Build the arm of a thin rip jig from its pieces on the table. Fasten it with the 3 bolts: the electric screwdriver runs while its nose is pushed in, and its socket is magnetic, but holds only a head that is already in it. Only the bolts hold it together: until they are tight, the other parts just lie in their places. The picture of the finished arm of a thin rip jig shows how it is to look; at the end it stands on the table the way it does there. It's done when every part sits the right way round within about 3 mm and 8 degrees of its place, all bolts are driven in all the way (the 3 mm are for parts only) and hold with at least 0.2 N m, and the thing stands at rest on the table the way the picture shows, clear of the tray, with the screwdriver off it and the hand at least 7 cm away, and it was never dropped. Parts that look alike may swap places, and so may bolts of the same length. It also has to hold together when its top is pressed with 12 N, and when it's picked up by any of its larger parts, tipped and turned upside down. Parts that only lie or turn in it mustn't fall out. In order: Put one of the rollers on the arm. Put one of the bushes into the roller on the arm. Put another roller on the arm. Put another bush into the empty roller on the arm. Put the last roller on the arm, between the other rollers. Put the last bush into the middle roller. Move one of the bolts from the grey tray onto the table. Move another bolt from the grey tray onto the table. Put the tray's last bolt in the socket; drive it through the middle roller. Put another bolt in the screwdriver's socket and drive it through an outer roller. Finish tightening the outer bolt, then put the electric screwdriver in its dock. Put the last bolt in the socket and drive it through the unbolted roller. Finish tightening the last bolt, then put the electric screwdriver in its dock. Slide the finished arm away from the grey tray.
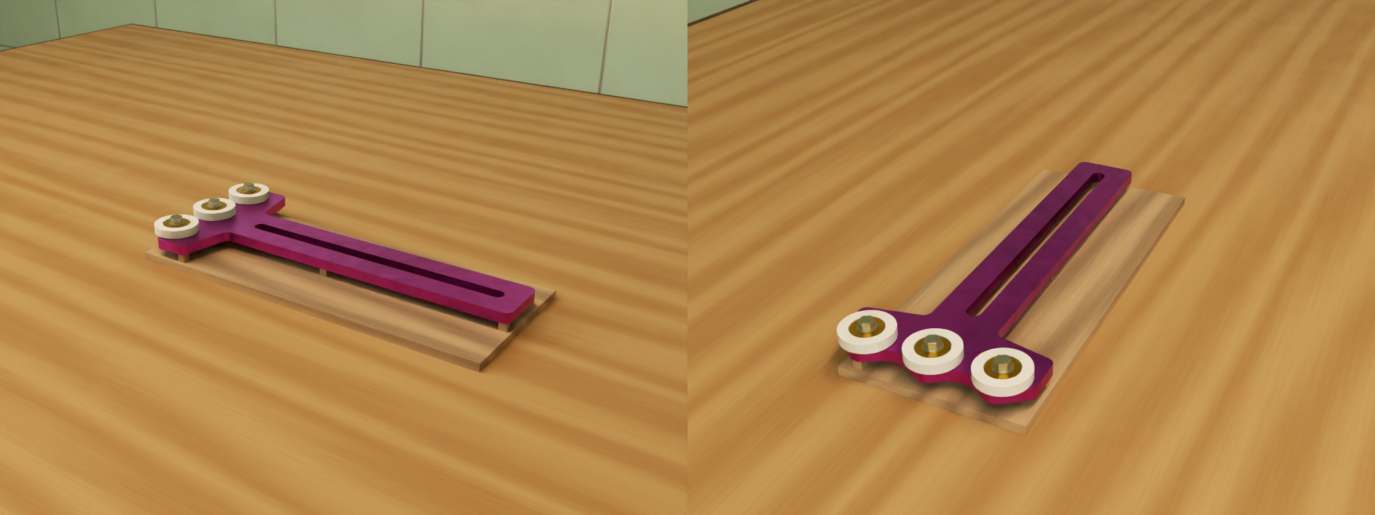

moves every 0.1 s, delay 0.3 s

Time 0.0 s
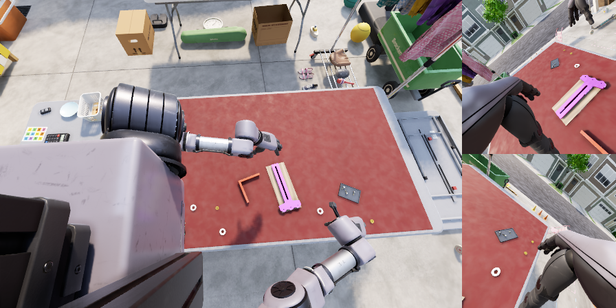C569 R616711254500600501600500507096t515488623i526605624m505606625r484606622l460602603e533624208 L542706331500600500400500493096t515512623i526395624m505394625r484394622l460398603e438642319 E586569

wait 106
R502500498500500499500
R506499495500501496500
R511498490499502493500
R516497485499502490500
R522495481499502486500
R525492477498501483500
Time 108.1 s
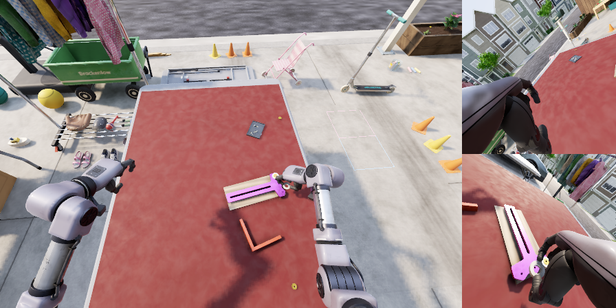C558 R561699336500600500418500558015t515525608i523565610m505545563r488543556l472540551e568645246 L409650322500597526466524409026t515482608i523425610m505457574r489460566l473463560e391637212 E500558

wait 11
R500502500
R499507499499500501500
R497512497498500501500
R497516496498500501500
R497519496498500501500
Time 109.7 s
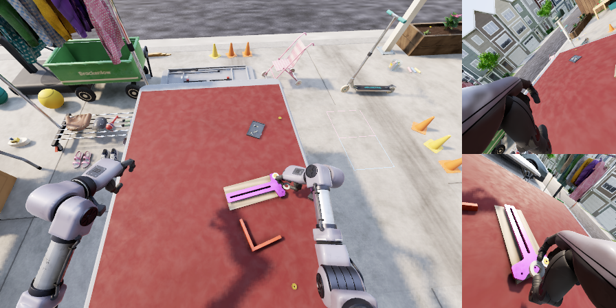C558 R561700336500600500418500558015t515525608i523565610m505545563r488543556l472540551e568645246 L409650322500597526466524409026t515482608i523425610m505457574r489460566l473463560e391637212 E500558

R497518497
R498514498499500500500
R499511499
R500507499
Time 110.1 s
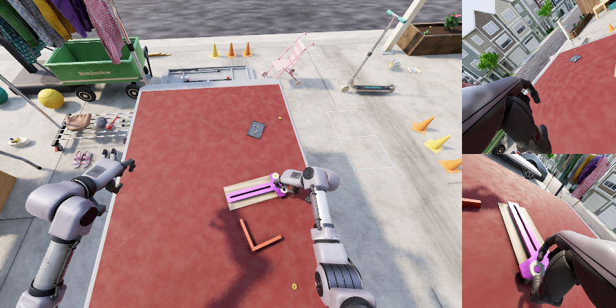C558 R560707334498600497418500558015t515525608i523565610m505545563r488543556l472540551e567645247 L409650322500597526466524409026t515482608i523425610m505457574r489460566l473463560e391637212 E500558

R500504500
hold
hold
hold
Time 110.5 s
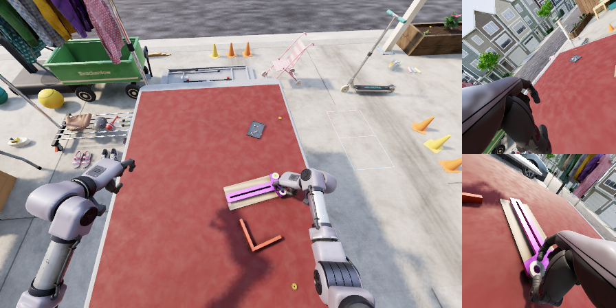C558 R560711334498600496418501558015t515525608i523565610m505545563r488543556l472540551e566644248 L409650322500597526466524409026t515482608i523425610m505457574r489460566l473463560e391637212 E500558

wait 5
Rt500503499i500497499
Rt500501500i500499500
Rt500499500i500501500
hold
Rt500498500i500502500
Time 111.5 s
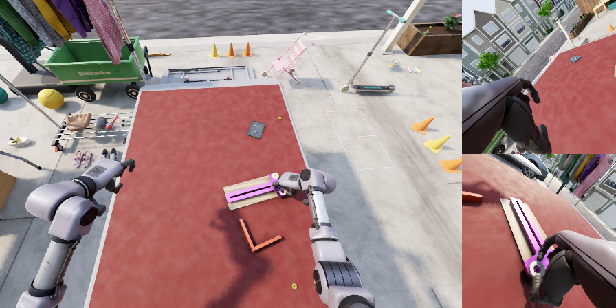C558 R559711334498600496418501558015t515525608i523565610m505545563r488543556l472540551e566644248 L409650322500597526466524409026t515482608i523425610m505457574r489460566l473463560e391637212 E500558

Ri500503500m500499504r500498504l500499503
R500501500t501500500m500498507r500497506l500499504
R500502500m500498507r500497507l500499504
R500502500m500500506r500499505l500499505
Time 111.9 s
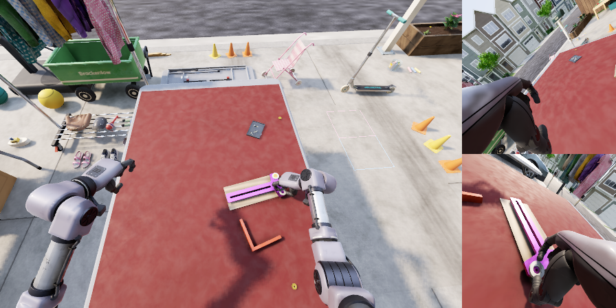C558 R559711334498600496418501558017t515524608i523566610m505545563r488543556l472540551e566644248 L409650322500597526466524409026t515482608i523425610m505457574r489460566l473463560e391637212 E500558

R500502500m500501504r500500504
R500502500l500499503
hold
Rt500498500i500503500m500500501
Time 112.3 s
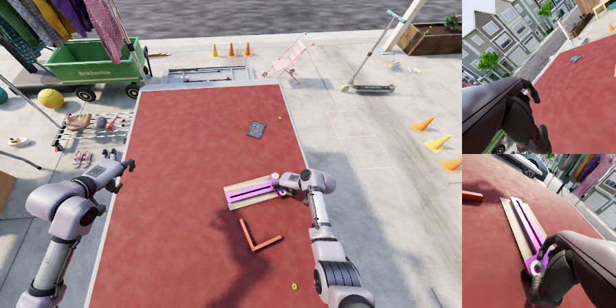C558 R560712334498600496418501558017t516523608i523569610m505543571r489540563l473539556e566644248 L409650322500597526466524409026t515482608i523425610m505457574r489460566l473463560e391637212 E500558

Rt500496500i501504500
Rl500500501
hold
hold
